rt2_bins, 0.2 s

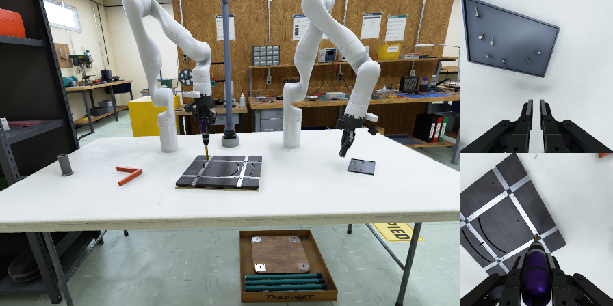R 310 -97 177, 0 0 -100, -64 -77 0, 31. L 392 468 83, 1 -20 -98, 97 -25 6, 11. Camera 1373 41 430, -94 -3 -33, -2 100 -4

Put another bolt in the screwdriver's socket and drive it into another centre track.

0 128 128 128 128 128 128 192 130 140 123 146 131 170 222
